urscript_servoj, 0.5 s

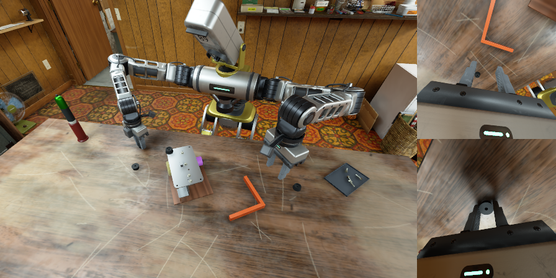R joints 122 65 -125 116 -80 79 66, 387 -293 19, 0 0 -100, 34 94 0, 28. L joints 119 50 -100 88 -72 104 -6, 460 280 173, 0 0 -100, -71 -71 0, 44. Torso joints 217. Base. Camera 871 215 635, -69 -25 -68, -34 94 -1
servoj([2.1348, 1.1277, -2.1851, 2.0202, -1.3986, 1.3851, 1.1525]) # right
rq_move(189) # right
servoj([2.0827, 0.8769, -1.7412, 1.5377, -1.2500, 1.8099, -0.1130]) # left
rq_move(154) # left
set_torso([0.217])
set_base([0.000, 0.000, 0.0000])

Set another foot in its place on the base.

servoj([2.2020, 1.1839, -2.0848, 2.0989, -1.3849, 1.3296, 1.0551]) # right
rq_move(212) # right
servoj([2.0458, 0.7035, -1.8189, 1.2835, -0.9733, 1.9160, 0.1613]) # left
rq_move(142) # left
set_base([0.000, 0.000, -0.0001])
